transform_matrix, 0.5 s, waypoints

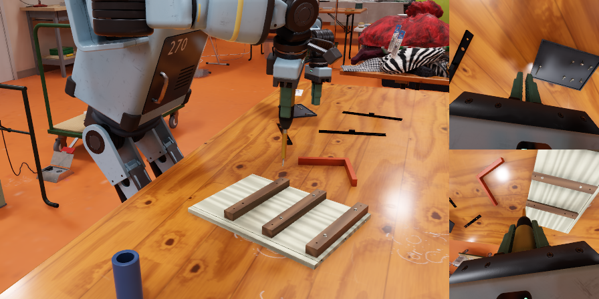R 479 -238 212, -9 23 -97, 12 -96 -24, 32. L 405 368 61, 1 -8 -100, -64 77 -7, 7. Base. Camera 730 -1104 471, -39 84 -37, 91 41 -2
right matrix: 0.988 0.123 -0.090 0.479 0.141 -0.962 0.234 -0.238 -0.057 -0.244 -0.968 0.212; gripper: 0.032
left matrix: -0.770 -0.638 0.009 0.405 -0.637 0.767 -0.080 0.368 0.044 -0.067 -0.997 0.061; gripper: 0.007
base: 0.000 0.000 0.000

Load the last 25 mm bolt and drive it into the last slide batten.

right matrix: 0.947 0.321 -0.010 0.433 0.321 -0.946 0.034 -0.337 0.001 -0.035 -0.999 0.219; gripper: 0.000
left matrix: -0.852 -0.524 0.001 0.390 -0.524 0.852 0.000 0.398 -0.001 -0.001 -1.000 0.028; gripper: 0.009
